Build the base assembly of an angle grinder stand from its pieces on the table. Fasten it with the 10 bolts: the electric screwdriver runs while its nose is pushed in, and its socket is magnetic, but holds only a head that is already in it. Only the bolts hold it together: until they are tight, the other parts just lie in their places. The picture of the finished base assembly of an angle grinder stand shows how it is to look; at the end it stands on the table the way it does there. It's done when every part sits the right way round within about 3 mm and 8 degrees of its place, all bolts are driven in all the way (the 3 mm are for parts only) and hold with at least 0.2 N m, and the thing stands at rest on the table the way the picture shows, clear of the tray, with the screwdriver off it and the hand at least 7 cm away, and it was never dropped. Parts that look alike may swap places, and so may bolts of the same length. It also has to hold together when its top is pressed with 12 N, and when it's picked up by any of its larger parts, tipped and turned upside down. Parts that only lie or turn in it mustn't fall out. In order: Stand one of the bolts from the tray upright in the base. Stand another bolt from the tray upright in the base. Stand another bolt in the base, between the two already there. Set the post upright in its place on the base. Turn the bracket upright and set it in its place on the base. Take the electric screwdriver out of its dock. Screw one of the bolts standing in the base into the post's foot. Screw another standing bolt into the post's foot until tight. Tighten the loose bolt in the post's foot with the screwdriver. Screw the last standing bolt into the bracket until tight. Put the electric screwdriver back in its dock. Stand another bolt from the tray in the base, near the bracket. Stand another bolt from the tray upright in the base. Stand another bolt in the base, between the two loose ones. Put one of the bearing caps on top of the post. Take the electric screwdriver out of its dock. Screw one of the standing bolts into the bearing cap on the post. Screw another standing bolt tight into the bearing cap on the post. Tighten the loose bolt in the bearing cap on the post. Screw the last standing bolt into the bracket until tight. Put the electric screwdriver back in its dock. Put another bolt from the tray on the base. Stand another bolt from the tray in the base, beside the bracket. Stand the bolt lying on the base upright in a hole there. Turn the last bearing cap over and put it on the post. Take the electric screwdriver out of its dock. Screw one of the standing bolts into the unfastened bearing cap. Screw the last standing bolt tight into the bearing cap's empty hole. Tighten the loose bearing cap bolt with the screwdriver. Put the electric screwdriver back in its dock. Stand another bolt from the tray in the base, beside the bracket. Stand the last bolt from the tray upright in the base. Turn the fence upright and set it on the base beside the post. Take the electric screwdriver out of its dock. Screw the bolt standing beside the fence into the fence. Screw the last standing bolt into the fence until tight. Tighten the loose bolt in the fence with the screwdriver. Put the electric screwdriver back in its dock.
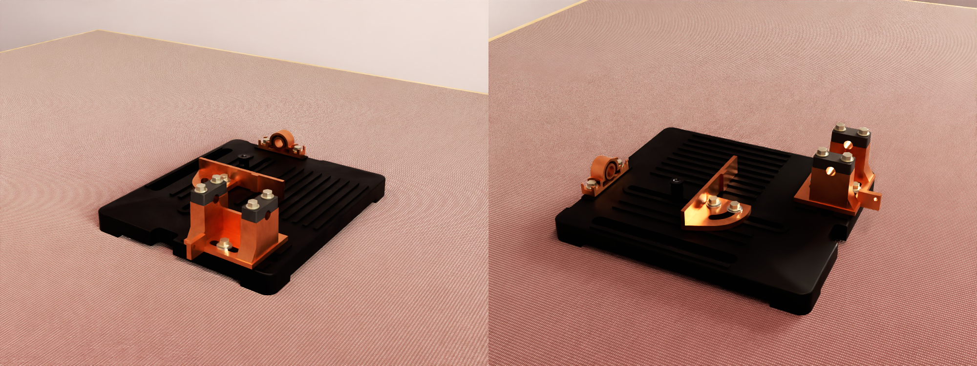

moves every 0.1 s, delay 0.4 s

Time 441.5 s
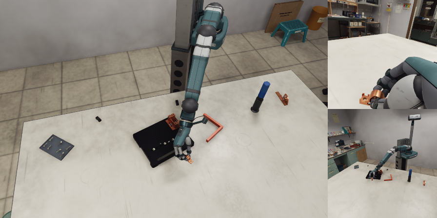C549 R511739389527581448418491444008t515536624i524559625m507559625e545656506

R516499493500498500500 B500500458
R531499485500495500500 B500500475
R542500479500493501500
R545500478500493500500
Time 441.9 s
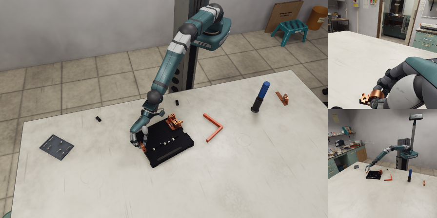C549 R466739405514581443407491464008t515536624i524559625m507559625e527657512

R537500483500495500500
R523499490500497500500
R511499495
hold
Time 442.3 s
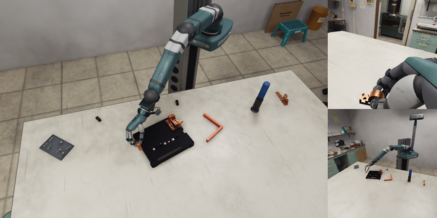C549 R473739402516581444409491460008t515536624i524559625m507559625e529656510

R502500500500500500500
R501500500
hold
hold
